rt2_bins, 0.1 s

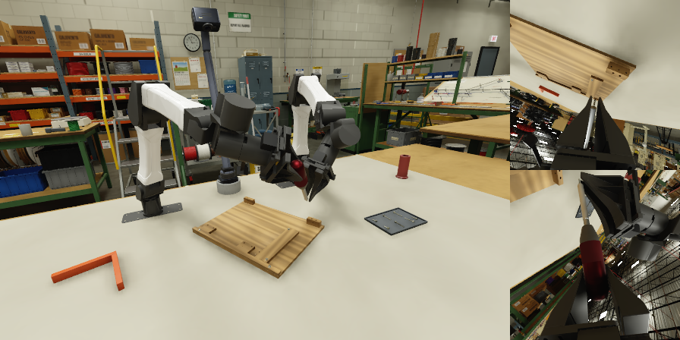R 453 52 975, 25 91 -32, -64 40 65, 35. L 371 144 853, 17 -63 -76, 85 48 -22, 11. Camera 891 -222 1161, -88 34 -33, 38 93 -5

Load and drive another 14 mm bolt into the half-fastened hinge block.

0 128 127 130 127 127 127 170 128 133 129 129 130 131 194
